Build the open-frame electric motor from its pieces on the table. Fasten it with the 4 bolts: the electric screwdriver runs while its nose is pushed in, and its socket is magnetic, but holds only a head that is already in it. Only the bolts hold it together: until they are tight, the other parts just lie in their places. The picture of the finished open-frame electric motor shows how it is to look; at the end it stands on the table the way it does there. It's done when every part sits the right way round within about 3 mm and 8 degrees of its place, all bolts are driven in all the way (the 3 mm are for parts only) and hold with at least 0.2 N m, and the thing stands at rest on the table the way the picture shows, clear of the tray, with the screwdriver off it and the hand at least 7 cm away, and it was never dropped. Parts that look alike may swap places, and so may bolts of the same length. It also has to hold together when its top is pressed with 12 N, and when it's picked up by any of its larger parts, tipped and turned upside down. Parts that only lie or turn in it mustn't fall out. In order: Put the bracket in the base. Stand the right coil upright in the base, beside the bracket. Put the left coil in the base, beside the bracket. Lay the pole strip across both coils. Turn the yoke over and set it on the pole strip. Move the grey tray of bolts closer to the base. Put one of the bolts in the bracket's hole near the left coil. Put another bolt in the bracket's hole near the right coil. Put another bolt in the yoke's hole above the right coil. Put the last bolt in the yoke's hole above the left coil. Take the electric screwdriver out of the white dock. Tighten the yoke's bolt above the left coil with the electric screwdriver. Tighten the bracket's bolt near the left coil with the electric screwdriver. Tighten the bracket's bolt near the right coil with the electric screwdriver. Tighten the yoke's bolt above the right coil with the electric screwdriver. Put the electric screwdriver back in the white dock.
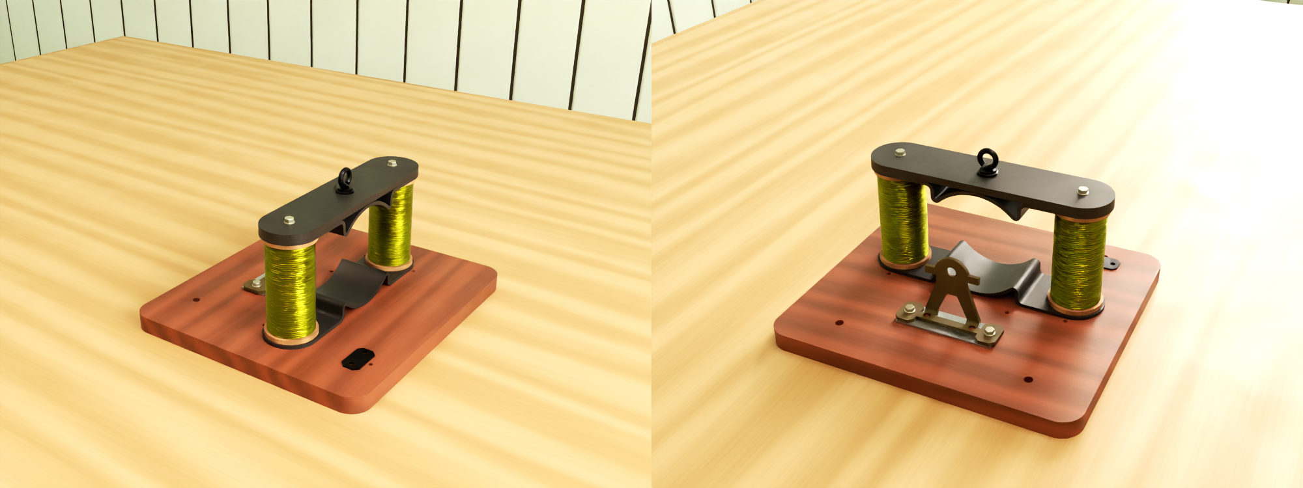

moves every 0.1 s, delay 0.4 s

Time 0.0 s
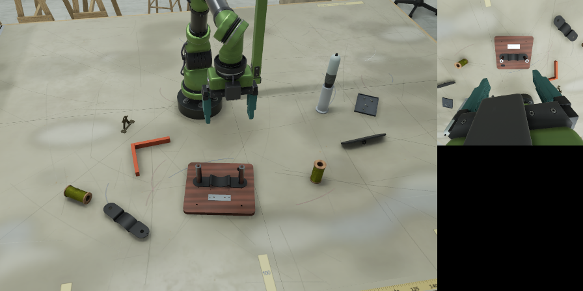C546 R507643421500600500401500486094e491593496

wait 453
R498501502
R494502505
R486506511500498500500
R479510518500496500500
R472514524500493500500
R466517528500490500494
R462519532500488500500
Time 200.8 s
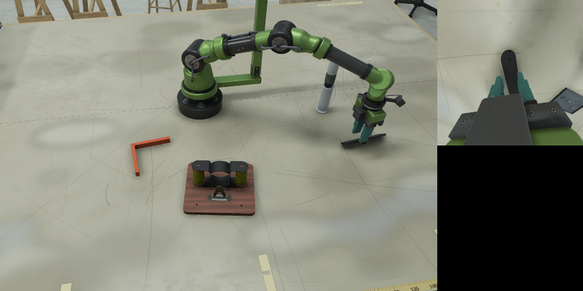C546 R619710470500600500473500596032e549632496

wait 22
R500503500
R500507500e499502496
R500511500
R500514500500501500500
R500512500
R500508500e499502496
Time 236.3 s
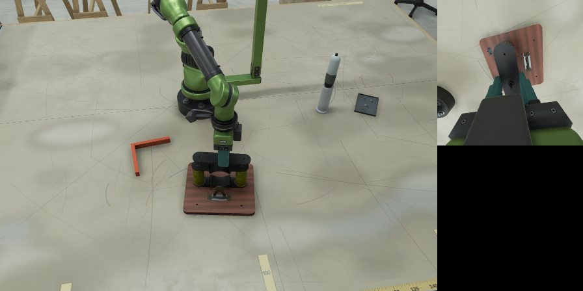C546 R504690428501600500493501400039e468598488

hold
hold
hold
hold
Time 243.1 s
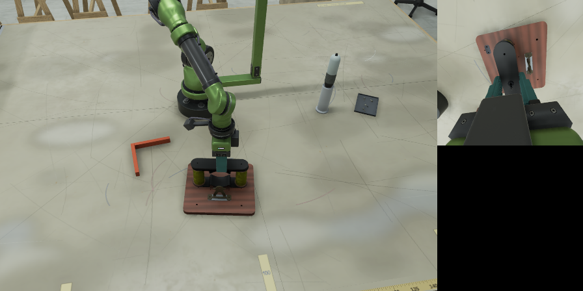C546 R504695429501600500495501400039e467600486

R500501500500500500500
hold
hold
hold
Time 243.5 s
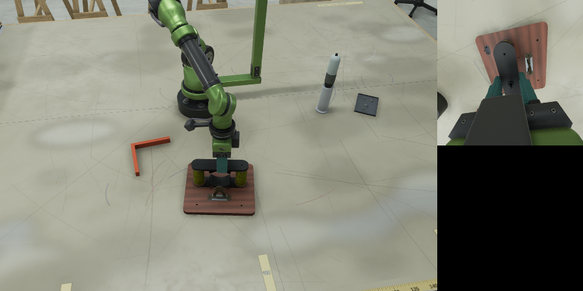C546 R504696428501600500495500400039e467600485

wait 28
R500501500500500500517
hold
hold
hold
hold
hold
hold
hold
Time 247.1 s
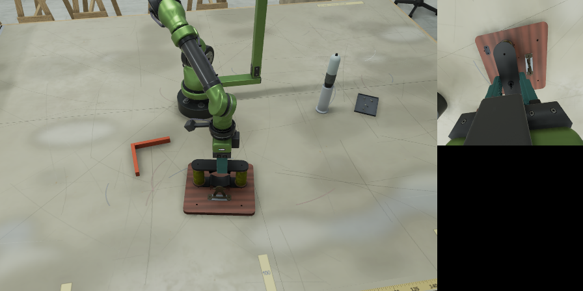C546 R504697428501600500495500400054e467600485

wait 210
R500498500
R500494500
R501487500
R504479501e501495508
R511475503500502500500
R522476506501505500500
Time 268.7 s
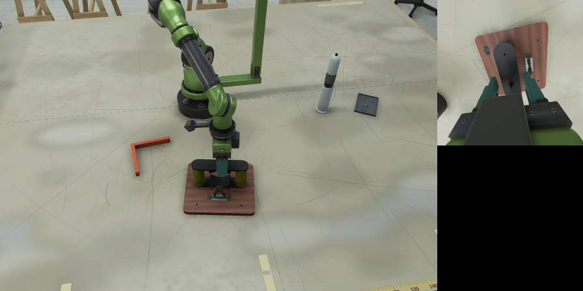C546 R504696428501600500495500400056e468600486

R534481510503508499500
R544487514505513499500
R550492517506517499500
R552495519506518499500
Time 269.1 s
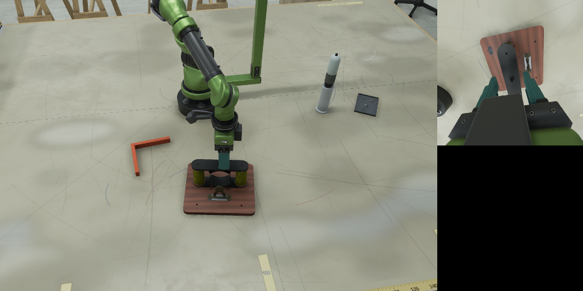C546 R507687429501600500493500400056e470597489

R551497520506518499506
R550500521507517499500
R549502522507517499512e519509485
R549502522506518500500
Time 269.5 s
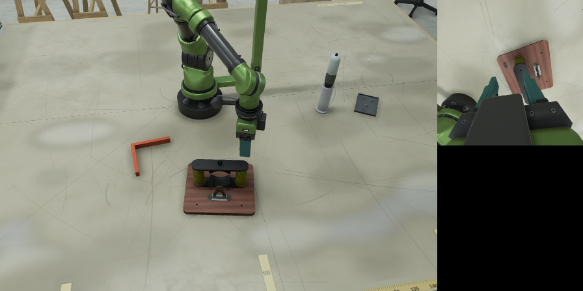C546 R527682436503600507473508404056e478598486

R549502524507518501517
R548502526507517501500
R547503528507517501506
R546503529507517501500
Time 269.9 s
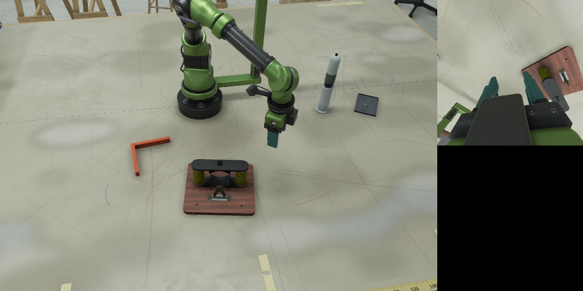C546 R549682445507599516449517416064e488601480

R545504529507517501506
R544505529507517502500
R543506530508517503507e527514496
R543506531508517503500
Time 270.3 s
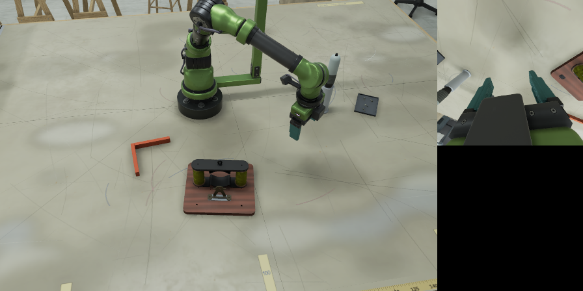C546 R567683454509597523431523431080e497604477

R543507531508517503500
R543507532508517503500
R542508533508517504500
R540509535508516504500
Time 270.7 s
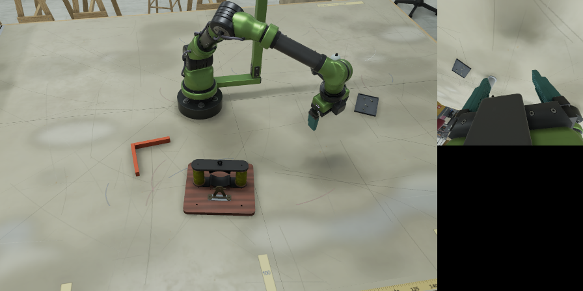C546 R589685469513594532414527457093e512611476

R539511537509516504500
R538511537509516505500
R538512537509516505500
R536513537509515505500e527524511
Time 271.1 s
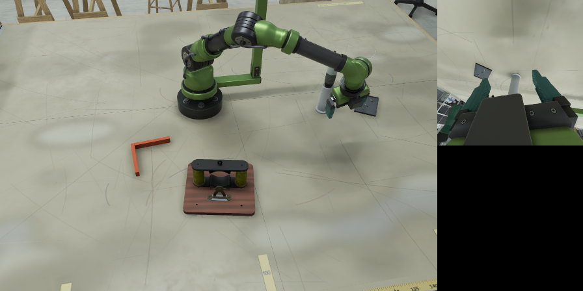C546 R607688483516590540404525484093e526618478

R535515537509515506500
R534516538509515506500
R531518539508514506500
R527521535508513505500
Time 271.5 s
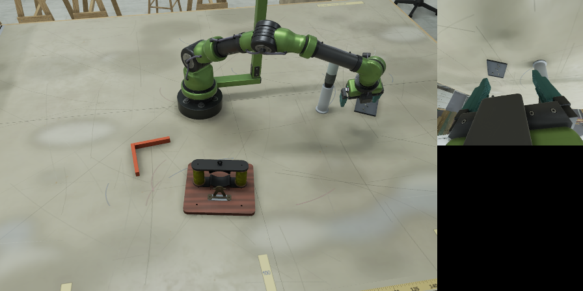C546 R622693497519586547402518507093e536625482

R522523528506510504500
R515524519503506502500
R508521512502503501500
R504516505
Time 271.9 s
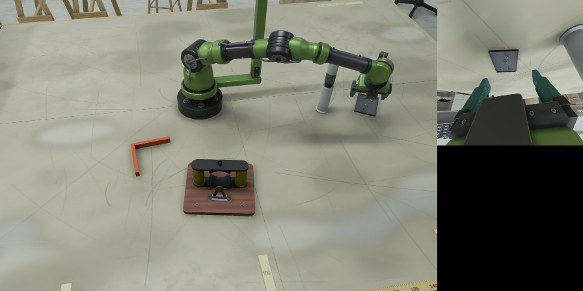C546 R638701516522581554405505532093e551640492

R502510501
hold
hold
hold
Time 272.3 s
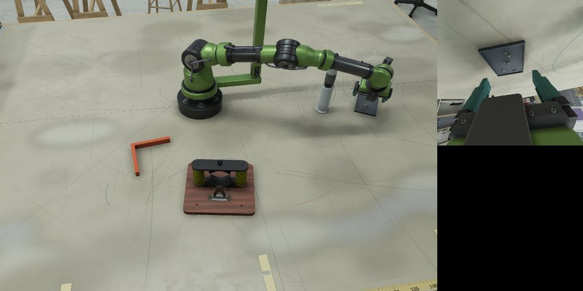C546 R644710524524579557408499539093e555647496

R500500500
hold
hold
hold
